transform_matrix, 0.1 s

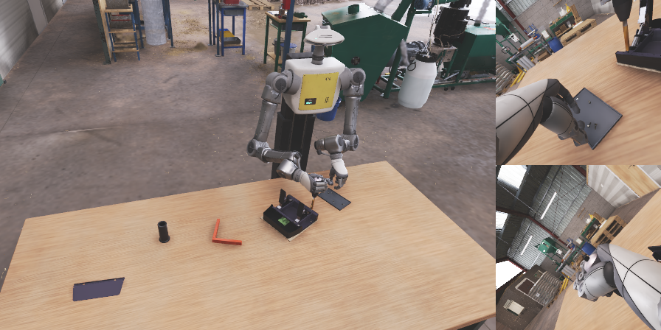R 692 -171 979, 34 94 1, 94 -34 3, 0, tips 22 61 116, 21 38 76, 6 37 76, -10 33 70. L 538 -47 815, 1 -8 -100, -99 -13 0, 7, tips 17 -34 122, 19 -67 123, 7 -47 80, -11 -43 71. Base. Camera 1684 -879 1892, -78 24 -58, 27 96 4
right matrix: -0.029 0.941 0.338 0.692 0.001 -0.339 0.941 -0.171 1.000 0.028 0.009 0.979; gripper: 0.000; thumb: 0.022 0.061 0.116; index: 0.021 0.038 0.076; middle: 0.006 0.037 0.076; ring: -0.010 0.033 0.070
left matrix: 0.134 -0.991 0.012 0.538 -0.987 -0.134 -0.083 -0.047 0.084 -0.001 -0.996 0.815; gripper: 0.007; thumb: 0.017 -0.034 0.122; index: 0.019 -0.067 0.123; middle: 0.007 -0.047 0.080; ring: -0.011 -0.043 0.071
base: 0.000 0.000 0.000

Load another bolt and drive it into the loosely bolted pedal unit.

right matrix: -0.028 0.941 0.338 0.691 0.000 -0.338 0.941 -0.171 1.000 0.027 0.009 0.978; thumb: 0.023 0.069 0.112; index: 0.022 0.046 0.060; middle: 0.006 0.046 0.064; ring: -0.010 0.044 0.059
left thumb: 0.017 -0.035 0.122; middle: 0.007 -0.046 0.080
